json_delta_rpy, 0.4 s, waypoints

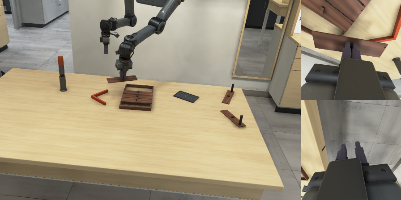R 331 -210 132, 1 0 -100, -71 -71 0, 25. L 613 187 132, -11 -20 -97, 84 -54 2, 7. Base. Camera 1915 1254 893, -74 -48 -48, -57 82 6

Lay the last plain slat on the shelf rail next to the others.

{"right": {"position": {"x": -0.9, "y": 0.1, "z": -0.2}}, "left": {"position": {"x": -54.3, "y": 67.0, "z": -12.8}, "rotation": {"roll": 9.5, "pitch": -5.6, "yaw": -22.2}, "grip": 0.00}}
